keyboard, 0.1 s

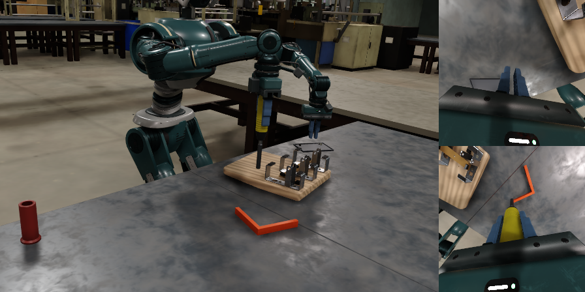R 136 302 1113, 0 100 -1, 24 -1 -97, 33. L 403 489 1603, 0 100 0, -100 0 -4, 10. Base. Camera 1353, 2 33 94, 100 -5 0

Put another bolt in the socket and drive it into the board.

R> x33 L> d8 f4 w19 q3
